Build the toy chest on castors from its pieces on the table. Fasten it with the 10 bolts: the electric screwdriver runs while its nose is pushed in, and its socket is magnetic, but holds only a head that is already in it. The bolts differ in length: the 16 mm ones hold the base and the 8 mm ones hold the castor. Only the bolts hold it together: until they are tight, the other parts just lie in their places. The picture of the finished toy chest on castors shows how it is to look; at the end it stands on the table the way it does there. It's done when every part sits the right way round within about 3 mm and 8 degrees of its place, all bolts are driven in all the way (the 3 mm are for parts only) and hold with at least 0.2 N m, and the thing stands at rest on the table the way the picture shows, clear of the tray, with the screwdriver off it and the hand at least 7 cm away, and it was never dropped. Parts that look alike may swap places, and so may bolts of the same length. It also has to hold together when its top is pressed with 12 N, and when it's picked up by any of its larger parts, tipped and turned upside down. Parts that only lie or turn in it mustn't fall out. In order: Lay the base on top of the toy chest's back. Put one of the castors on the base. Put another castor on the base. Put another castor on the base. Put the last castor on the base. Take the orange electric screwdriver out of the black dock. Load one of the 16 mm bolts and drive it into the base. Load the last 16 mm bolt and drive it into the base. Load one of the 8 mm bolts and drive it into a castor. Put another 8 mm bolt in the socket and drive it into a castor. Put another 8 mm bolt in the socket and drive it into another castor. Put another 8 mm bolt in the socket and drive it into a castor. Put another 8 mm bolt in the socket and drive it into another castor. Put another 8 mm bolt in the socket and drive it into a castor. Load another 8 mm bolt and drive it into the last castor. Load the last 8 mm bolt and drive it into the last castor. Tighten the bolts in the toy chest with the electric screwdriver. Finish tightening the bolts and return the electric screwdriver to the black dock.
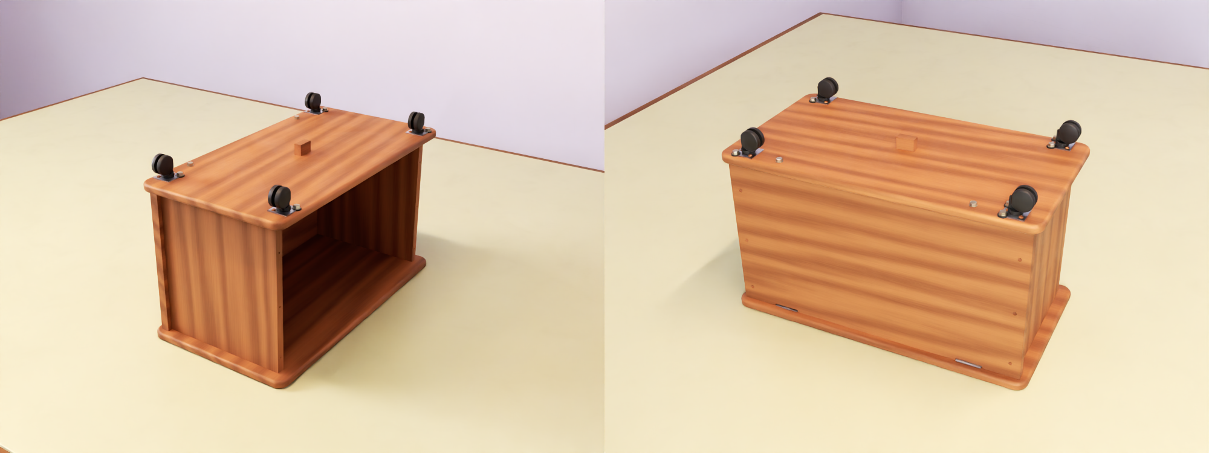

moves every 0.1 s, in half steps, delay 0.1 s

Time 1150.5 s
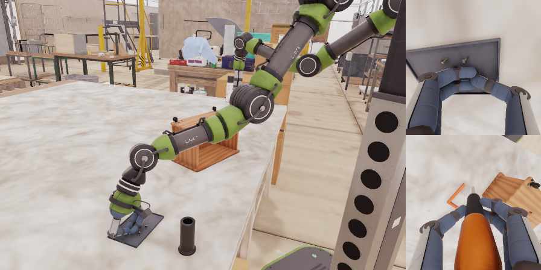C522 R548580625493597475501475403018t500482644i512519646m488516646e623541574 L454645419500599514441511420000t500505627i512495629m488496629e539556456

L504474501
L504472501
L502500498
hold
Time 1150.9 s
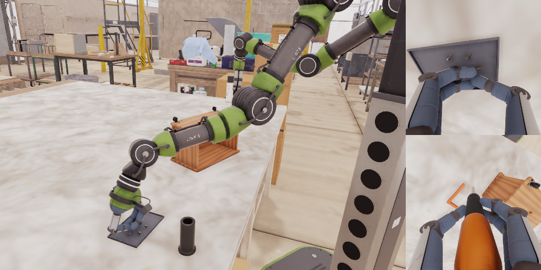C522 R548580625493597475501475403018t500482644i512519646m488516646e623541574 L454642419499599514441511420000t500505627i512496629m488496630e541558456

hold
hold
hold
L504498501
